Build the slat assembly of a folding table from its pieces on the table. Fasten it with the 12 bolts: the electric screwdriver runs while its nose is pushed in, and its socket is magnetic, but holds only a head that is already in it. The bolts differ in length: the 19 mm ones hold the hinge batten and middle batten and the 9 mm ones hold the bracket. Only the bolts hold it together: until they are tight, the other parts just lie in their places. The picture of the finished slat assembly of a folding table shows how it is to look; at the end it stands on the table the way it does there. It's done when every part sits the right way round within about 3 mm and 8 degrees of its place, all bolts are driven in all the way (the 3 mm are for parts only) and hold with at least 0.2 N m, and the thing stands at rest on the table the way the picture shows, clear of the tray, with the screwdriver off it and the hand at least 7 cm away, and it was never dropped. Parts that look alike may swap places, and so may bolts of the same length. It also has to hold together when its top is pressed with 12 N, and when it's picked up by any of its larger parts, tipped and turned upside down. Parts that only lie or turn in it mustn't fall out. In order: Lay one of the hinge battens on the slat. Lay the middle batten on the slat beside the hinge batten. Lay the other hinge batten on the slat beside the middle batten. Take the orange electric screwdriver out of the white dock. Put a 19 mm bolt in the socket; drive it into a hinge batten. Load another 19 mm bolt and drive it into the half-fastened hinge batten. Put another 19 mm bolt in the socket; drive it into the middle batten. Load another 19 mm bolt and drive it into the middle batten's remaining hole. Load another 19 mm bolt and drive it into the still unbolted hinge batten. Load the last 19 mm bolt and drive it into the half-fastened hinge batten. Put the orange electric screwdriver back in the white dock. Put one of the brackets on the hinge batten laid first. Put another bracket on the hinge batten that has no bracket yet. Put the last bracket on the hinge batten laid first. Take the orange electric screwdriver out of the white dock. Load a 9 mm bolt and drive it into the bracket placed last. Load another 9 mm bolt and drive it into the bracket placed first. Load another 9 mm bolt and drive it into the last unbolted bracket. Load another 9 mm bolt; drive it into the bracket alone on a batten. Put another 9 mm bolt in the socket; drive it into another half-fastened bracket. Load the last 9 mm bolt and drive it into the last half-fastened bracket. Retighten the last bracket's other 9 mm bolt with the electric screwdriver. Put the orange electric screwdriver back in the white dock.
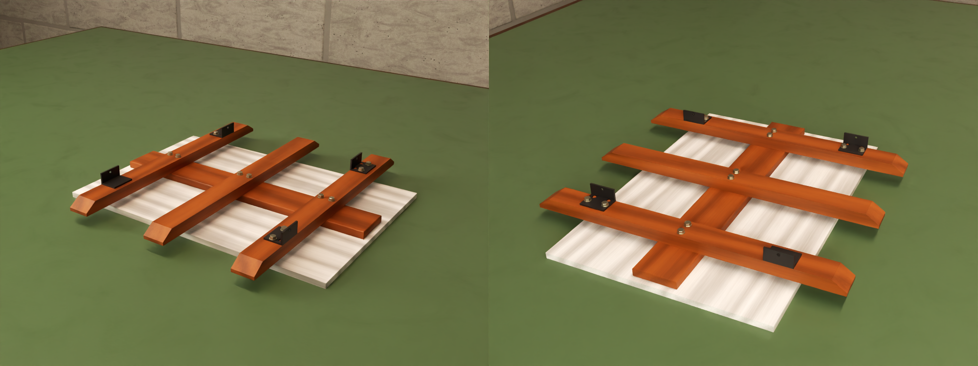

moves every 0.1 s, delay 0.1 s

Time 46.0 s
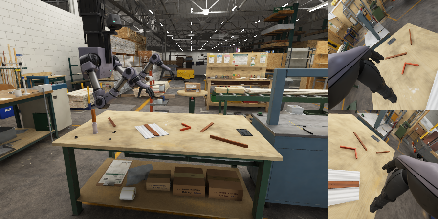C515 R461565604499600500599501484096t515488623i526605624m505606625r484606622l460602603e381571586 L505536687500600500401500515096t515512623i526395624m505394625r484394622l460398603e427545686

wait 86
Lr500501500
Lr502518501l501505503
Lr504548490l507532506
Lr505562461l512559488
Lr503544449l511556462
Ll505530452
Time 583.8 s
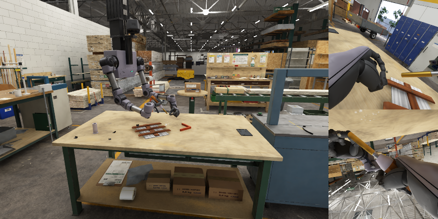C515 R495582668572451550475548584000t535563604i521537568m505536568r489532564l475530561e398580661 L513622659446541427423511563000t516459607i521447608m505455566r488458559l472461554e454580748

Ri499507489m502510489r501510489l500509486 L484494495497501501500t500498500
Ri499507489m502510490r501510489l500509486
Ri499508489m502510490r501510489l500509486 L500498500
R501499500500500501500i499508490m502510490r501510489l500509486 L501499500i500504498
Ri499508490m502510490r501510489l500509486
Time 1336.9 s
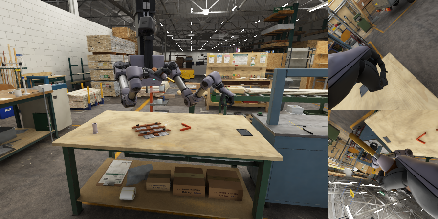C515 R505504528577440523547577543000t535562604i521537569m505536569r489531564l475529562e435562566 L606572554499600500405499532000t516460608i521448609m505456568r488459561l473461555e553574618

Ri500509488m502510490r501512488l499511484e495482514 Le492478515
R500500500i500509488m502510490r501512488l499511484e496487510 Le494485511
Ri500509488m502510490r501512488l499511484
Ri500509488m502510489r501512488l499511484
Ri500509488m502510489r501512488l499511484
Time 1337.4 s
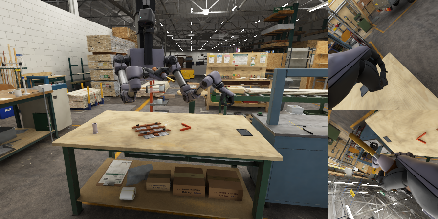C515 R505504528577440522548577543000t535562604i521537569m505536569r489531564l475529562e434556570 L606572554499600500405499532000t516460608i521448609m505456568r488459561l473461555e550566623

Ri500509488m502510489r501512488l499511484 B498500503
Ri500509488m502510489r501512488l499511484 B493500510
Ri500509488m502510490r501512488l499511484 B485500521
Ri500509488m502510490r501512488l499511484 B475500534
Ri500509488m502510490r501512488l499511484 B467500546
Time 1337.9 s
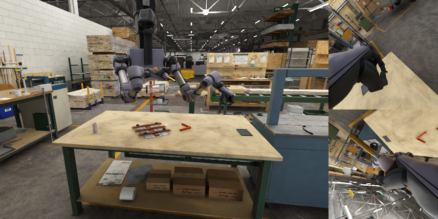C515 R507504531576440524547577544000t535562604i521537569m505536569r489531564l475529562e435556572 L608572560499600500405499530000t516460608i521448609m505456568r488459561l473461555e550567628

Ri500509488m502510489r501512488l499511484 L500500502 B460499555
Ri500509488m502510489r501511488l499511484 B454498564
Ri500509488m502510489r501511488l499511484 B449498571
Ri500509488m502510490r501512488l499511484 B445497578
Ri500509488m502510490r501512488l499511484 B443497581
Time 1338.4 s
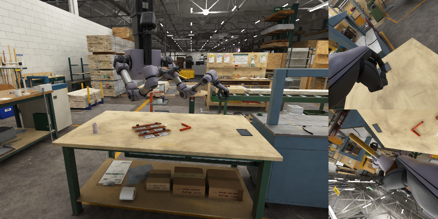C515 R523504563569440539537577552000t535562604i521537569m505536569r489531564l475529562e445556588 L616572612499600500400499510000t516460608i521448609m505456568r488459561l473461555e546567666

Ri500509488m502510490r501512488l499511484 B441497583
Ri500509488m502510489r501511488l499511484 B440497584
Ri500509488m502510489r501511488l499511484 B441497583
Ri500509488m502510489r501511488l499511484 B444497578
Ri500509488m502510489r501512488l499511484 B446497575
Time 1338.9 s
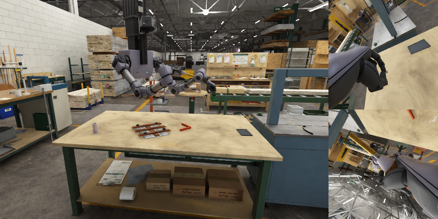C515 R535505614555440558520577561000t535562604i521537569m505536569r489531564l475529562e452556614 L609572687499600500402499481000t516460608i521448609m505456568r488459561l473461555e527567719

Ri500509488m502510489r501512488l499511484 B451497569
Ri500509488m502510489r501512488l499511484 B458498560
Ri500509488m502510490r501511488l499511484 B464499551
Ri500509488m502510490r501511488l499511484 B471500540
Ri500509488m502510490r501511488l499511484 B480500529
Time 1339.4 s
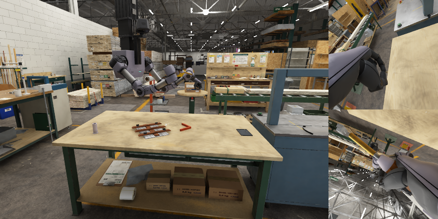C515 R533504654540440569505577564000t535562604i521537569m505536569r489531564l475529562e452556636 L588572743499600499409499459000t516460608i521448609m505456568r488459561l473461555e501567755

Ri500509488m502510489r501512488l499511484 B488500517
Ri500509488m502510489r501512488l499511484
Ri500509488m502510489r501511488l499511484
Ri500509488m502510489r501511488l499511484
Ri500509488m502510489r501511488l499511484
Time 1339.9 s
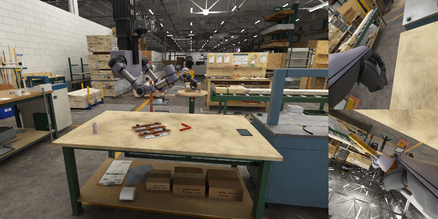C515 R531504664537440571502577564000t535562604i521537569m505536569r489531564l475529562e452556641 L582572755499600499412499453000t516460608i521448609m505456568r488459561l473461555e493567762

Ri500509488m502510489r501512488l499511484
Ri500509488m502510490r501512488l499511484
Ri500509488m502510490r501512488l499511484
Ri500509488m502510490r501511488l499511484
Ri500509488m502510489r501511488l499511484
Ri500509488m502510489r501511488l499511484
Ri500509488m502510489r501512488l499511484
Ri500509488m502510489r501512488l499511484
Ri500509488m502510489r501512488l499511484
Ri500509488m502510489r501511488l499511484
Ri500509488m502510490r501511488l499511484
R499504501500500501500i500509488m502510490r501512488l499511484 L498502496499501500500
R495517502501500504500i500509488m502510490r501512488l499511484 L494507488495504500500
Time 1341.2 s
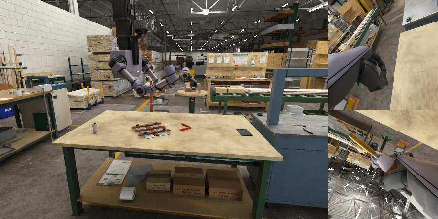C515 R531504664537440571502577564000t535562604i521537569m505536569r489531564l475529562e452556641 L582572755499600500411499453000t516460608i521448609m505456568r488459561l473461555e494567762

R491532505503500507500i500509488m502510489r501512488l499511484 L488513478491508500500
R486545508504500510500i500509488m502510489r501511488l499511484 L482520470487512499500
R484550510505500511500i500509488m502510489r501511488l499511484 L478523464484513499500
R485552510505500511500i500509488m502510489r501512488l499511484 L477524463483514499500
R487552511505500511500i500509488m502510489r501512488l499511484 L477524462483514499500t501498499
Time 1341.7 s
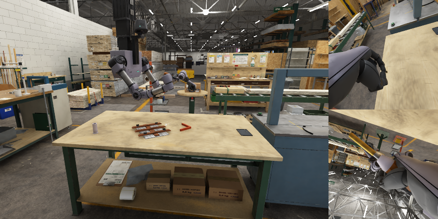C515 R525524667545441567491572569000t535562604i521537569m505536569r489531564l475529562e442566646 L574580741499598480405493470000t516459608i521448609m505456568r488459561l473461555e485572763

R488552511505500511500i500509488m502510489r501512488l499511484 L478524461484514499500
R487554511505500512500i500509488m502510490r501512488l499511484 L478524459483515500500
R487553509505500512500i500509488m502510490r501512488l499511484 L479522461483514500500
R488552509505499511500i500509488m502510490r501511488l499511484 L480522462483514499500
R487552510505499511500i500509488m502510489r501511488l499511484 L480524462483514499500
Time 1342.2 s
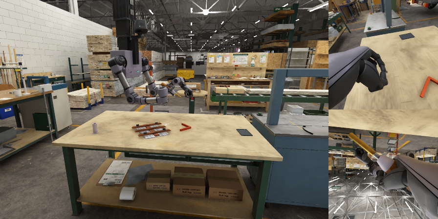C515 R519551672557444561479561576000t535562604i521537569m505536569r489531564l475529562e427577655 L563592720492589455401489497000t516460608i521449609m505456568r488459561l473461555e472579764

R486552511505500512500i500509488m502510489r501511488l499511484 L479526461483514499500
R485553509505500512500i500509488m502510489r501512488l499511484 L477527461483514500500
R488549505504500511500i500509488m502510489r501512488l499511484 L477526462483514499500
R498541502502500508500i500509488m502510489r501512488l499511484 L479526462483514499500
R506530501501500505500i500509488m502510489r501511488l499511484 L481526461483514499500
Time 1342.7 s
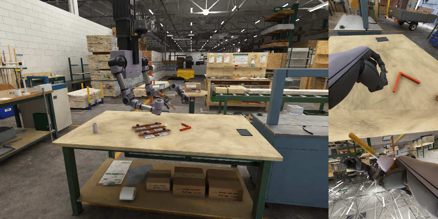C515 R513578675566450556468549581000t535562604i521537568m505536569r489531564l475529562e417581660 L551604700479573435403494524000t516460608i521449609m505456568r488459561l473461555e462582763

R507515501i500509488m502510490r501511488l499511484 L480526462483514499500
Ri500509488m502510490r501512488l499511484 L478525462483514499500t501497499
Ri500509488m502510490r501512488l499511484 L477524461484514500500
Ri500509488m502510489r501511488l499511484 L478523459484514500500
Ri500509488m502510489r501511488l499511484 L480523458484514499500
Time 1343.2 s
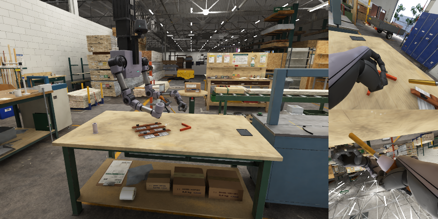C515 R514584676567451556467547582000t535562604i521537568m505536569r489531564l475529562e418581659 L539616679462553424412505548000t516459608i521449609m505456568r488459561l473461555e461582758

Ri500509488m502510489r501511488l499511484 L480518463485512499500
Ri500509488m502510489r501512488l499511484 L479505475490508499500
Ri500509488m502510489r501512488l499511484 L481495489495505500500
Ri500509488m502510490r501512488l499511484 L488495497
Ri500509488m502510490r501512488l499511484
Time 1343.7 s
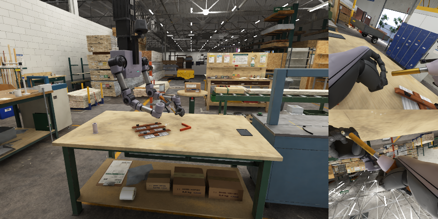C515 R514584676567451556467548582000t535562604i521537568m505536569r489531564l475529562e418581659 L529620666451540423421516559000t516459608i521449608m505456568r488459561l473461555e465580750

Ri500509488m502510490r501511488l499511484
Ri500509488m502510489r501511488l499511484
Ri500509488m502510489r501512488l499511484
Ri500509488m502510489r501512488l499511484
Ri500509488m502510489r501512488l499511484
Ri500509488m502510489r501511488l499511484
Ri500509488m502510490r501511488l499511484
Ri500509488m502510490r501512488l499511484
Ri500509488m502510490r501512488l499511484
Ri500509488m502510489r501512488l499511484
Ri500509488m502510489r501511488l499511484
Ri500509488m502510489r501511488l499511484
Ri500509488m502510489r501512488l499511484
Ri500509488m502510489r501512488l499511484
Ri500509488m502510490r501512488l499511484
Ri500509488m502510490r501512488l499511484
Ri500509488m502510490r501512488l499511484
Ri500509488m502510489r501512488l499511484
Ri500509488m502510489r501511488l499511484
Ri500509488m502510489r501511488l499511484
Ri500509488m502510489r501512488l499511484
Ri500509488m502510489r501512488l499511484
Ri500509488m502510490r501512488l499511484
Ri500509488m502510490r501512488l499511484
Ri500509488m502510490r501512488l499511484
Ri500509488m502510489r501512488l499511484 Lt500497499
Ri500509488m502510489r501511488l499511484
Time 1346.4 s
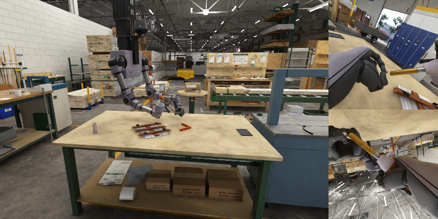C515 R514584676567451556467548582000t535562604i521537568m505536569r489531564l475529562e418581659 L529620666450540423421516559000t516459608i521449608m505456568r488459561l473461555e464581750

Ri500509488m502510489r501511488l499511484
Ri500509488m502510489r501512488l499511484 L500499500
Ri500509488m502510489r501512488l499511484
Ri500509488m502510490r501512488l499511484
Ri500509488m502510490r501512488l499511484
Ri500509488m502510490r501512488l499511484
Ri500509488m502510489r501512488l499511484
Ri500509488m502510489r501511488l499511484
Ri500509488m502510489r501511488l499511484
Ri500509488m502510489r501512488l499511484
Ri500509488m502510489r501512488l499511484
Ri500509488m502510490r501512488l499511484
Ri500509488m502510490r501512488l499511484
Ri500509488m502510490r501512488l499511484
Ri500509488m502510489r501512488l499511484 Lt501497499
Ri500509488m502510489r501512488l499511484
Ri500509488m502510489r501511488l499511484
Ri500509488m502510489r501512488l499511484
Ri500509488m502510489r501512488l499511484
Ri500509488m502510490r501512488l499511484
Ri500509488m502510490r501512488l499511484
Ri500509488m502510490r501512488l499511484
Ri500509488m502510489r501512488l499511484
Ri500509488m502510489r501511488l499511484
Ri500509488m502510489r501511488l499511484
Ri500509488m502510489r501512488l499511484
Ri500509488m502510489r501512488l499511484
Ri500509488m502510490r501512488l499511484
Ri500509488m502510490r501512488l499511484 Li500503498
Ri500509488m502510490r501512488l499511484
Ri500509488m502510489r501512488l499511484
Ri500509488m502510489r501511488l499511484
